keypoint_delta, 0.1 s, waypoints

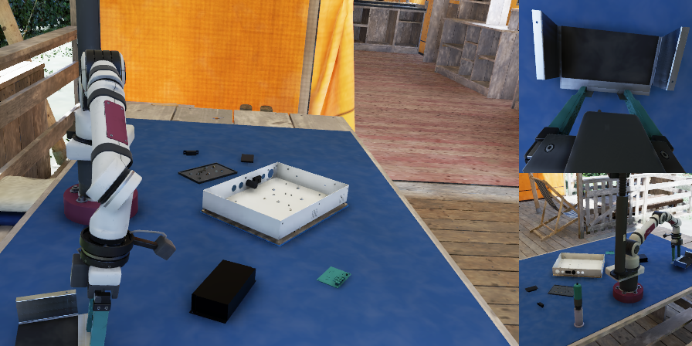R -201 510 622, -13 99 -4, -30 0 95, 71. Camera 557, 3 35 94, 100 -8 0

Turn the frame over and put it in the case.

R467470510537503527542500508
